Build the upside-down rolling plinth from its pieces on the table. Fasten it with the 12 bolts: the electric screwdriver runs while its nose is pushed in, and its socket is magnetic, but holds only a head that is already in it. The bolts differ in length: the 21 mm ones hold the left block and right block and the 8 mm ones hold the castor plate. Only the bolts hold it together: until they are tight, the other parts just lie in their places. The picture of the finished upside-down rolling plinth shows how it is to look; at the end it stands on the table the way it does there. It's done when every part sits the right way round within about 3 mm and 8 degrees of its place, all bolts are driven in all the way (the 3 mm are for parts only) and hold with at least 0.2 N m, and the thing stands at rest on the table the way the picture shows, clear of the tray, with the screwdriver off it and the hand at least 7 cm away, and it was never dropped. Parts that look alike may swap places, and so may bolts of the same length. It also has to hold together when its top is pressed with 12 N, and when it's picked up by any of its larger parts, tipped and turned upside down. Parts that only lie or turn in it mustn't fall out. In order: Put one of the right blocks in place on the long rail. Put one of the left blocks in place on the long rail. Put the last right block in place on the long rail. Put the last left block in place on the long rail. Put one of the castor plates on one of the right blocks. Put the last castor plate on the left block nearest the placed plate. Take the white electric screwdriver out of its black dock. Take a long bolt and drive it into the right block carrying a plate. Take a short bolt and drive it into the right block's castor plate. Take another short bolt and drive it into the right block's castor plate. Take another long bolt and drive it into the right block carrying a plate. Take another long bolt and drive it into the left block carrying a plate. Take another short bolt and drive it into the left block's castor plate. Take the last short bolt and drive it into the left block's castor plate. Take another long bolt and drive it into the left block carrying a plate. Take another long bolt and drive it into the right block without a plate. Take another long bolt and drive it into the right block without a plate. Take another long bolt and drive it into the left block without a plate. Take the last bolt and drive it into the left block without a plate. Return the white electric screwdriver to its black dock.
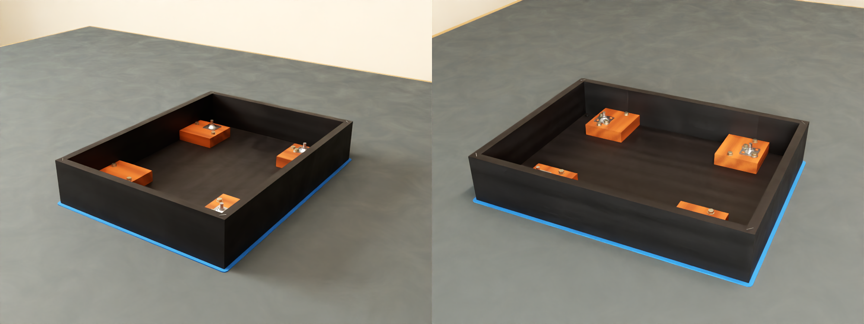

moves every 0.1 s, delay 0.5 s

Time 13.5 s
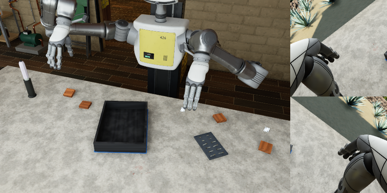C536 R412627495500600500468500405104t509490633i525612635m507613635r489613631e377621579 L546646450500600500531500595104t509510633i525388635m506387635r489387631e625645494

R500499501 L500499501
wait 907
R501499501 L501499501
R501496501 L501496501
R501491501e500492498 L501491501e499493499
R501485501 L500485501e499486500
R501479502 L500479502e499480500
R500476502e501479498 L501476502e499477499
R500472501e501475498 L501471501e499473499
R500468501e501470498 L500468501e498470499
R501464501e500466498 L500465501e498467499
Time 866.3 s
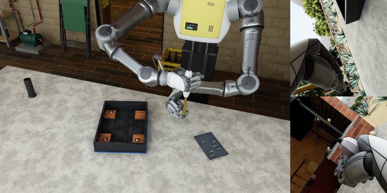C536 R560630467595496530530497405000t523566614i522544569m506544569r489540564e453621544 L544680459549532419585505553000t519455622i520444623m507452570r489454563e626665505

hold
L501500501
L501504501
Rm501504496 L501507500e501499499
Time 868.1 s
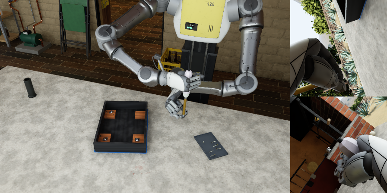C536 R560630467595496530530497405000t523566614i522545569m506544569r489540564e453621544 L544680459550533420584505555000t519454622i520445623m507452570r489454563e624665505

hold
Rm500504496
hold
hold
hold
Rm501504496
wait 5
Rm500504496
hold
hold
Ri501506493
hold
hold
Rr500507493
hold
Rm499504496
hold
hold
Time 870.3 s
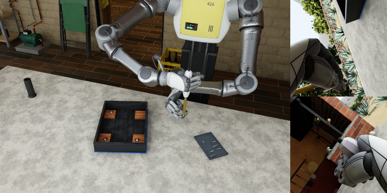C536 R560630467595496530530497405000t523566614i522544569m505543569r490540564e453621544 L544680459550533420584505555000t519454622i520445623m507452570r489454563e625665505

hold
Rr499507493
Rm500504496
hold
hold
hold
Rm501504496
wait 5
Ri500507494
hold
hold
Rm499505497
hold
hold
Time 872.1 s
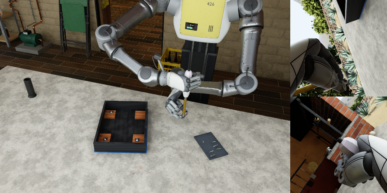C536 R560630467595496530530497405000t523566614i522545569m506543569r489540564e453621544 L544680459550533420584505555000t519454622i520445623m507452570r489454563e625665505

Ri501506494m500504496
hold
hold
hold
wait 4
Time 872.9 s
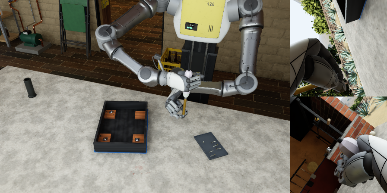C536 R560630467595496530530497405000t523566614i522545569m506544569r489540564e453621544 L544680459550533420584505555000t519454622i520445623m507452570r489454563e625665505

Rm501504496
hold
hold
hold
Ri501506493
Rm500504496
hold
hold
Rr499507494
hold
hold
hold
Rm499504496
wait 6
Rm501504496r500507493
hold
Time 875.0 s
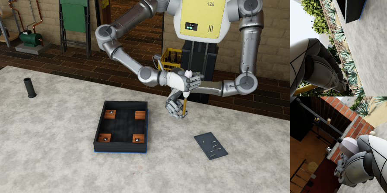C536 R560630467595496530530497405000t523566614i522544569m505544569r489540564e453621544 L544680459550533420584505555000t519454622i520445623m507452570r489454563e625665505

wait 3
Ri500507494
hold
hold
L498497506t501490495i502509495m500500501r500500501
L494496513t502481490i504517489
Rm499504496r499507493 L502497521t503475486i505523484m500500499r500500499
Ri501506494 L519501527t503475486
R496500500500501501500 L533506527t503475486m500499498r500499498e527509508
R488502499500502501500 L541509524t503476487i505521485m500499498r500499498
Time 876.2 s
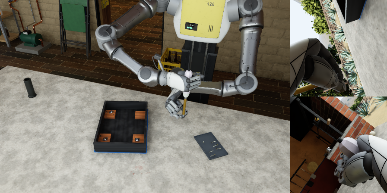C536 R560630467595496530530497405000t523566614i522545569m506544569r490540564e453621544 L543680460550533420584505555000t519454622i520445622m507452571r489454563e624665505

R475504496499504501500 L539509519t502479489i504518488m500500499
R463506494499506500500 L530507514t502481490i504517489r500501500e528512518
R455508493500508500500 L518505508t502482491m500501501r500501501
R452508492500508500500m501504496 L507502504t502481490
